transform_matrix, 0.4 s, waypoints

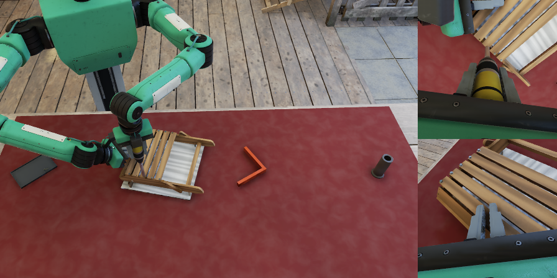R 567 -9 95, -19 80 -57, 97 23 0, 8. L 675 -12 224, 0 0 -100, 3 100 0, 34. Base. Camera 1401 -94 1136, -58 27 -77, 41 91 1
right matrix: -0.128 0.973 -0.190 0.567 0.559 0.229 0.797 -0.009 0.819 -0.004 -0.573 0.095; gripper: 0.008
left matrix: -1.000 0.026 0.003 0.675 0.026 1.000 0.001 -0.012 -0.003 0.001 -1.000 0.224; gripper: 0.034
base: 0.000 0.000 0.000

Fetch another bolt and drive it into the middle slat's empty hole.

right matrix: -0.127 0.973 -0.190 0.566 0.562 0.229 0.795 -0.009 0.817 -0.006 -0.576 0.093; gripper: 0.009
left matrix: -1.000 0.022 -0.002 0.675 0.022 1.000 0.001 -0.012 0.002 0.001 -1.000 0.214; gripper: 0.000
